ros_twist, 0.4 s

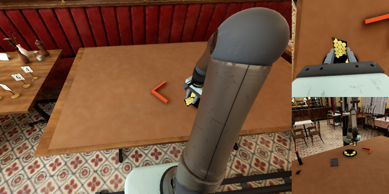R 435 -164 82, 0 0 -100, 87 48 0, 37. Base. Camera 9 141 651, 63 -7 -77, -12 -99 0

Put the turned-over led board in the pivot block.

twist: {linear: {x: -0.005, y: -0.214, z: -0.064}, angular: {x: -0.01, y: -0.01, z: -0.85}}
gripper: {position: 0.035}
cmd_vel: {linear: {x: 0.000, y: 0.000}, angular: {z: 0.000}}
